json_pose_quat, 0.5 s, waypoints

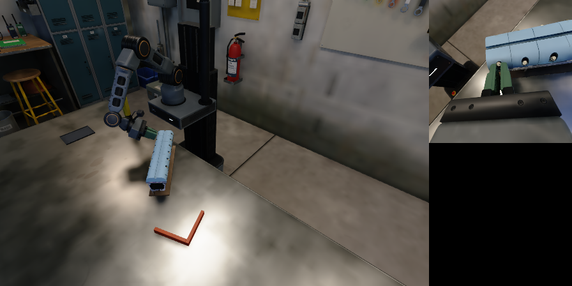R 387 248 855, -62 61 -49, 70 71 -1, 6. Base. Camera 835 1017 1476, -60 -51 -62, -66 75 2
{"arm": {"position": [0.387, 0.248, 0.855], "rotation": [0.467, -0.331, -0.798, -0.188], "gripper": 0.006}, "base": [0.000, 0.000, 0.000]}

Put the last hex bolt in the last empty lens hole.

{"arm": {"position": [0.387, 0.248, 0.850], "rotation": [0.466, -0.332, -0.798, -0.188], "gripper": 0.020}}
